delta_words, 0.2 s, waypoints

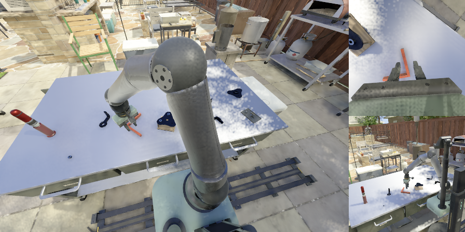R -239 547 357, 1 100 0, -66 0 -75, 34. Base. Head -13 52. Camera 650, 0 78 62, 100 0 0

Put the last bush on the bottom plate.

R left 86 down 9 near 37 tipaway 0
